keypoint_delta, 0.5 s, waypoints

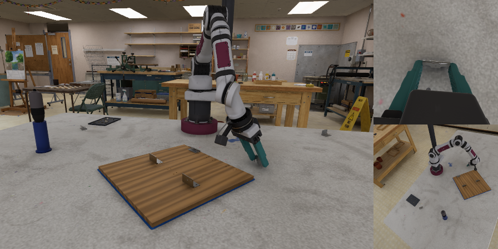R 219 272 633, 48 84 26, 47 0 -88, 41. Camera 295, 0 26 97, 100 -2 0

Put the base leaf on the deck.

R515473491454512501453524511
